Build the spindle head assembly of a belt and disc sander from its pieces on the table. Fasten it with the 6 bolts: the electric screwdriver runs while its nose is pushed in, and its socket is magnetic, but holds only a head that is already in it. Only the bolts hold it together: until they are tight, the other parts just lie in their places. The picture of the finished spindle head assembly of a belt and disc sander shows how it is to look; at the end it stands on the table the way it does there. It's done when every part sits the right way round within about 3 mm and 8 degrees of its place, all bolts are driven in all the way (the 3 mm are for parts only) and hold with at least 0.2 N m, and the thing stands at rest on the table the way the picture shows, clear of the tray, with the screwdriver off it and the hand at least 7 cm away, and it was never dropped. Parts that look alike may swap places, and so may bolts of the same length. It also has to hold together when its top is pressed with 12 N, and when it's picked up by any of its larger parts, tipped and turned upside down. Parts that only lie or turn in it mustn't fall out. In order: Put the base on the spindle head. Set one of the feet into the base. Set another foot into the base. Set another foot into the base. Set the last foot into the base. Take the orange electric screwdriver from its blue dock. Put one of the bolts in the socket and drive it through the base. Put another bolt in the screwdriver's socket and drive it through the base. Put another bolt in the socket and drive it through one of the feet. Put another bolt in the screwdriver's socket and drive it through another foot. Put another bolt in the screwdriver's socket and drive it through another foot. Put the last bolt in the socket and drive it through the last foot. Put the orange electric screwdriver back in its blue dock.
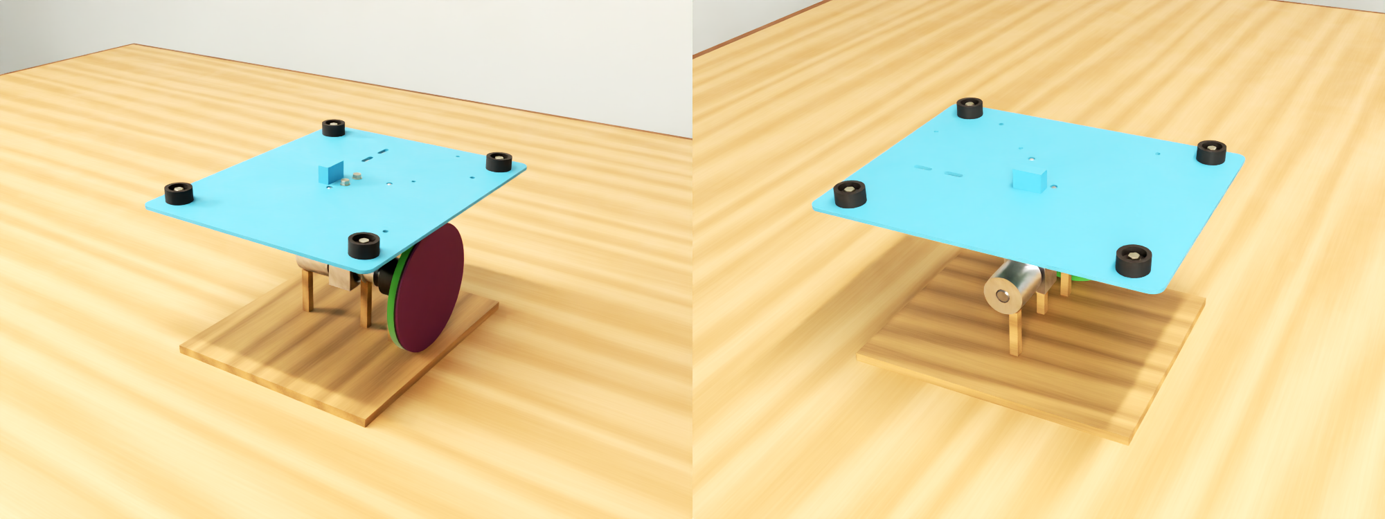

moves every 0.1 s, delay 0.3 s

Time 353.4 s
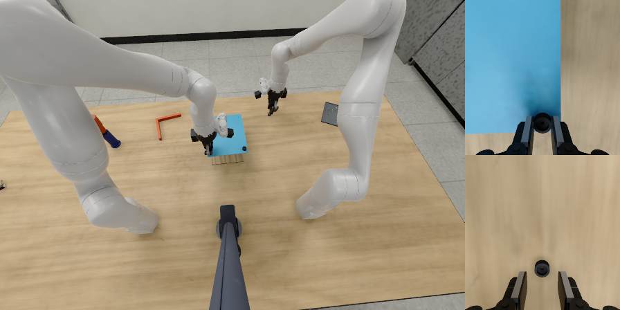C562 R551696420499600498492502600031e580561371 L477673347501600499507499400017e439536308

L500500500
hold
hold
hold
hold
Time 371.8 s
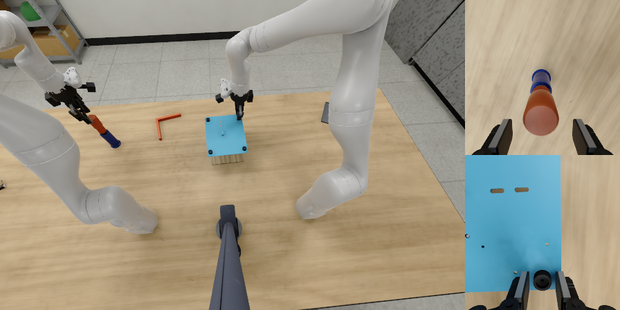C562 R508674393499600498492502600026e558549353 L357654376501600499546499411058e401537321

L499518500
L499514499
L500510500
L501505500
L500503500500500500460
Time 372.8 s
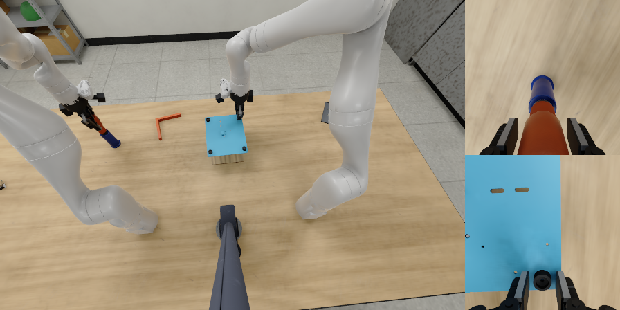C562 R508674393499600498492502600026e558549353 L357667376501600500546500411037e399540327

hold
hold
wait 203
L500500500500500500514
L500500500500500500509
hold
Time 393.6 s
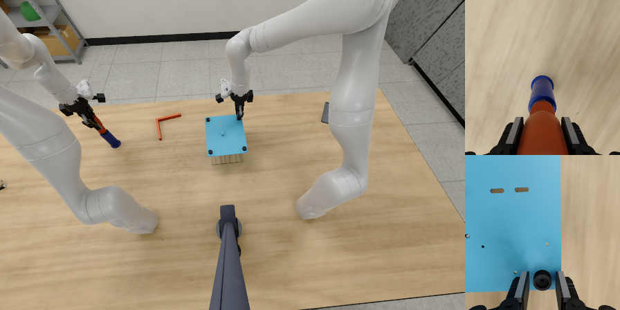C562 R508674393499600498492502600026e558549353 L357666376501600500546500411037e399540327

hold
hold
hold
hold
L499499500499500501500
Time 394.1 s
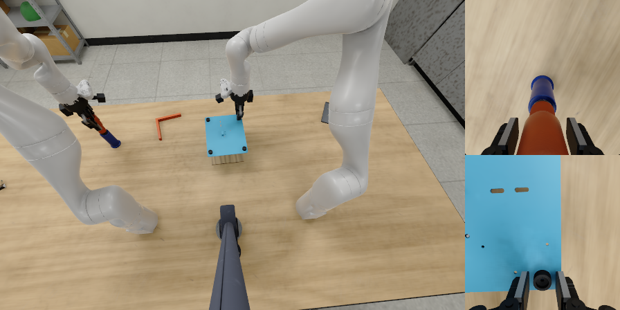C562 R508674393499600498492502600026e558549353 L357666376501600500546500411046e399540327

L499499499498500503500
L499499499498500504500
L499499499498499504500
L499499500
L500499500500500501460
L499500499500500500460
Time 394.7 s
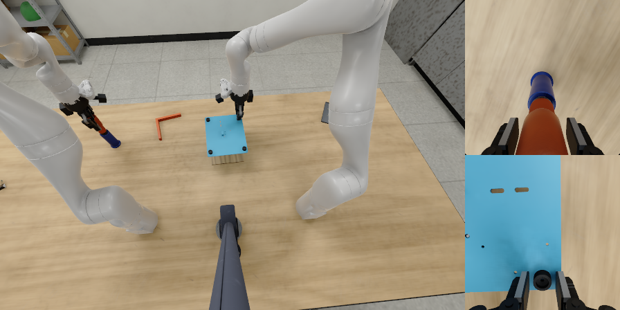C562 R508674393499600498492502600026e558549353 L357666376497600498546499411047e400540328

L500500500500500500460
L500500500500500500461
hold
hold
hold
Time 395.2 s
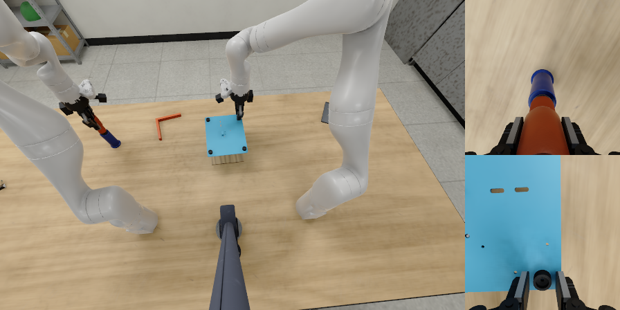C562 R508674393499600498492502600026e558549353 L357666376495600497547500412037e401540328

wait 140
L500499500
R501494500 L500492501
R503487501500501500500 L500482501
R514485504500505500500 L500466502
R528490507500509500500 L501455501
R542496512500514500500 L502447502
R549499513500516500483 L505446502
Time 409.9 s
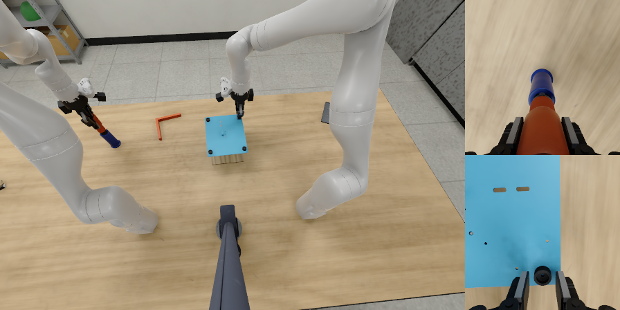C562 R509671393499600498492501600026e559548351 L357663376495600497547500412037e402539326

R553503513500517500500 L515450501
R553503513500517500500 L527456501
R552505513500518500500 L538463502
R551505512500518500500 L544469502
R550506512500517500500 L549475501500500499500
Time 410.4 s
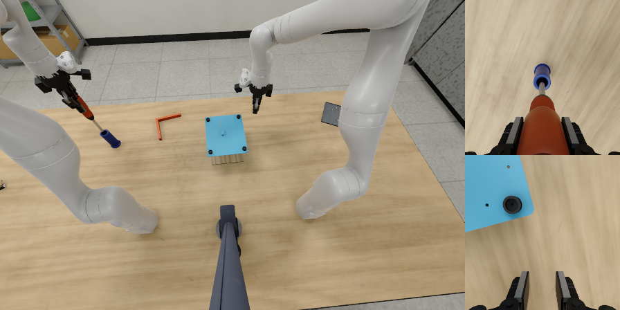C562 R530669398498600499516501599025e569544347 L360637376495600497547500412037e406534315

R551507513500517500500 L550479501
R551507514500517500500 L551484501
R551507514500517500500 L553488501500501499500
R549507514500517500500 L553488503
R548507514500517500500 L552487505500500499500
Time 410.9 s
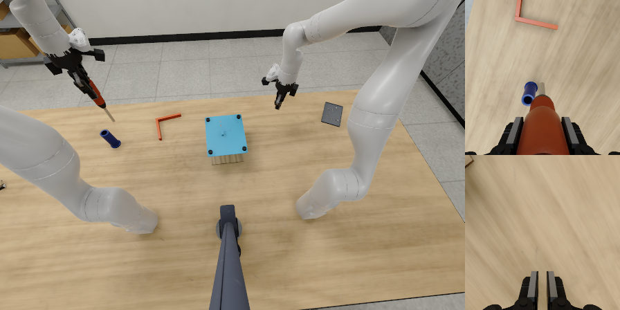C562 R557672404498600499547501588008e579543347 L383622377496600498547500412037e411531304

R548508514500517499500 L553488505500500498500
R549507514500517499500 L554489502
R551508512500517500500 L556489502
R553509512500518500500 L557490503501500499500
R552509512500517500500 L555491503
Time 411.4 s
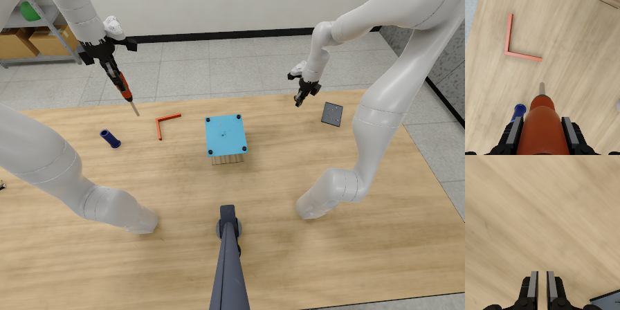C562 R583676411498600500572502569008e588546351 L411615378497600498547499411037e415531301

R552509512500517500500 L553491504e516503510
R554510512501517500500 L554492504
R553513513501517500500 L557493503500500499500
R551516513500517499500 L558494502
R547517512500516500500 L558494500501500499500
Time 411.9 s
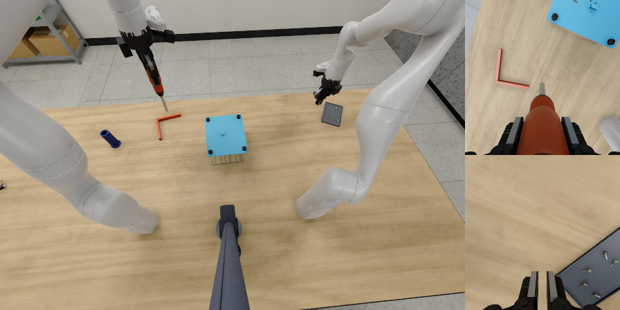C562 R611680417498600500590502543008e599552357 L440610379498600499547500411037e420532304

R543520511500515500500 L557496500
R540522511500514499500 L556496501501500498500
R524521508500509499500 L551500502
R510516504 L545503501
R502508501 L531509500
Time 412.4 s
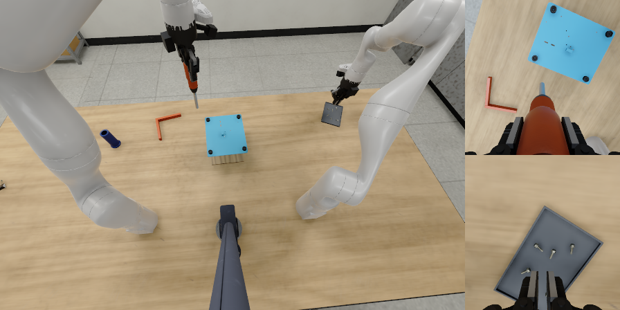C562 R637688423498600501599502514008e612564365 L470607380499600499547500412037e432535312

R500503500501500500500 L515512500
L503508501
L500503500
L499499500
hold
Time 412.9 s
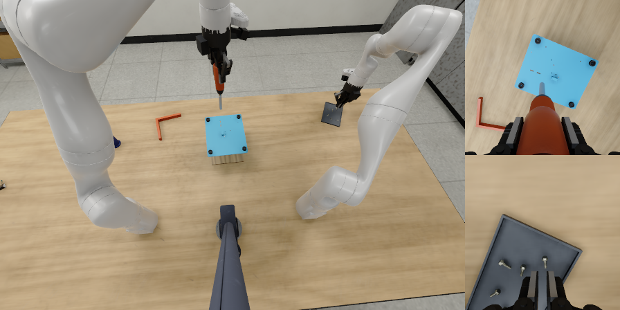C562 R643696425498600501600502506008e615570369 L490610380500600499547500412037e442540318

hold
hold
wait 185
R501503499500498500500
R502507498500495500500
R503510498499493500500
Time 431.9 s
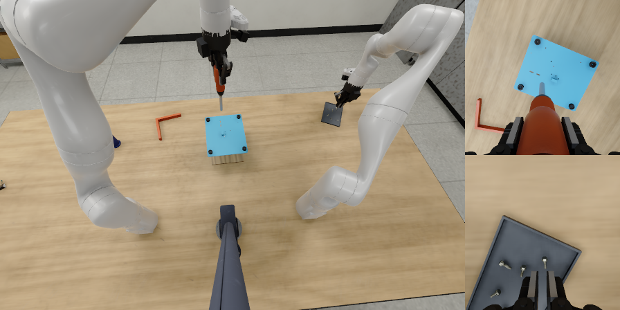C562 R643695425498600502600502506008e615569368 L490611380500600500547499412037e442540318

R502510499500494500500
R501508500500496500500
R501508499
R500506500500500500500
R500504500
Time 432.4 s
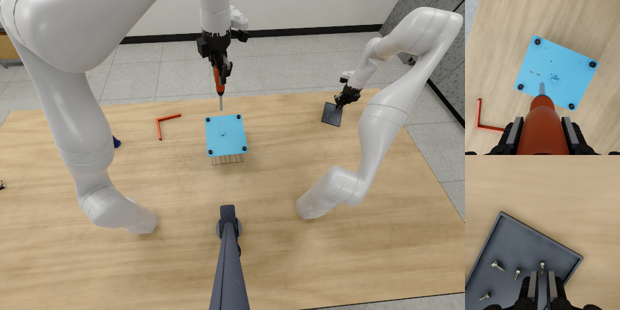C562 R644699425498600501599502515008e617571369 L490611380500600500547499412037e442540318

hold
R500501500500500500492
hold
hold
hold
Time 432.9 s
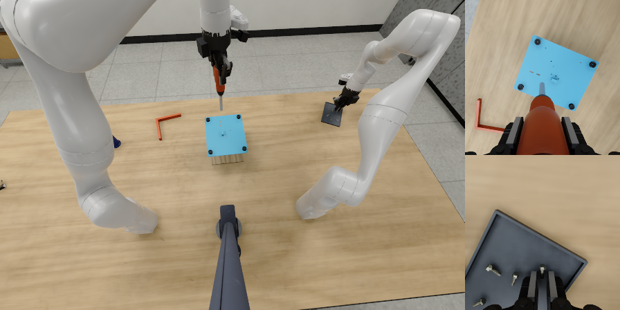C562 R644702424498600501599502515008e618573370 L490611380500600500547499412037e442540318

hold
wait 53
R499497500 L500498500
R498489500 L500496499501500499500
R494478499502498500500 L500497498501500498500
R483470496505494501500 L500501498
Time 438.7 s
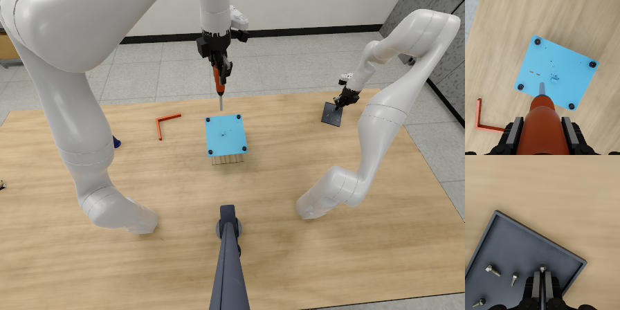C562 R644702424498600501599502515002e618573370 L490611380500600500547499412037e442540318

R473468491508490502500 L500505500
R466472489510488503500
R462477488511487504500
R458482488511486504500
R457483488512486505500
